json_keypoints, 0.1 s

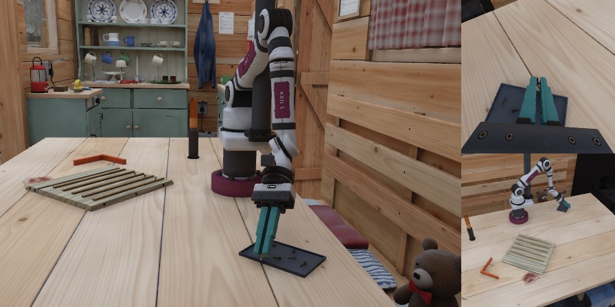R 26 488 794, 31 67 -67, 82 -54 -16, 6. Camera 188 1221 1149, -13 -97 -22, -99 12 2
{"arm": {"points": [-11.4, 407.9, 875.3, 15.0, 495.4, 796.4, 36.4, 481.3, 792.3]}}

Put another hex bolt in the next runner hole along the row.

{"arm": {"points": [20.8, 405.7, 884.1, 60.2, 485.9, 803.3, 73.1, 471.6, 797.9]}}
